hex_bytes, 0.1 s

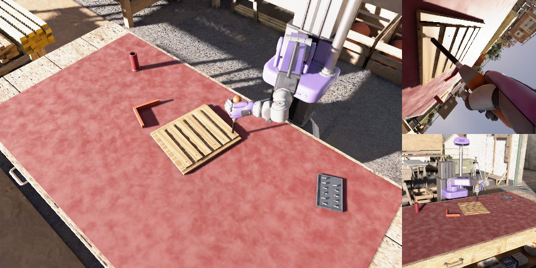R 107 928 935, -50 10 86, -83 21 -51, 0, tips 35 65 101, 19 31 74, 6 29 74, -8 26 70, -20 27 70. Base. Camera 1092, 0 77 63, 100 0 0

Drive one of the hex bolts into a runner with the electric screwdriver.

8098097EF7FE80080DFFF800800800800800800800800800800800800800800800800800800
